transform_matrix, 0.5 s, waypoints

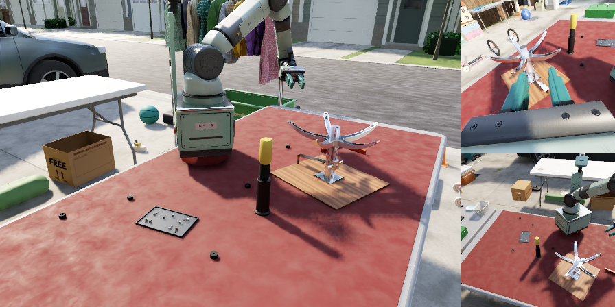R 379 8 280, -11 -95 -28, -99 11 2, 34. Camera -134 -1239 548, 18 90 -40, 98 -19 1
matrix: -0.006 -0.994 -0.111 0.379 -0.278 0.108 -0.955 0.008 0.961 0.025 -0.277 0.280; gripper: 0.034

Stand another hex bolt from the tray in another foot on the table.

matrix: 0.065 -0.978 -0.196 0.404 -0.498 0.139 -0.856 -0.165 0.865 0.153 -0.478 0.303
